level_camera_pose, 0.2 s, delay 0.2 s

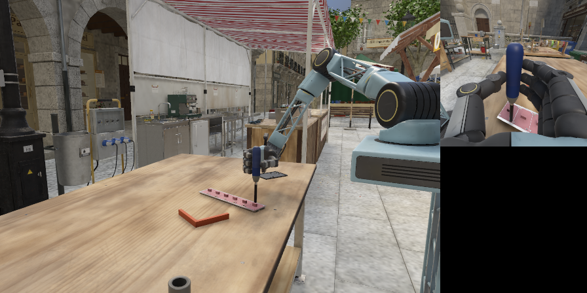R 140 250 1100, -35 0 -94, -94 -1 35, 25, tips 0 -26 175, 30 23 177, 0 23 177, -30 23 177. Base. Camera 1177, 0 16 99, 100 0 0
R535562525465500406406499535025t500500500i500500500m500500500r500500500 B500500500

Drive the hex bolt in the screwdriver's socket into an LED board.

R535563525465500406406500535010t500523491i500486495m500488496r500487496
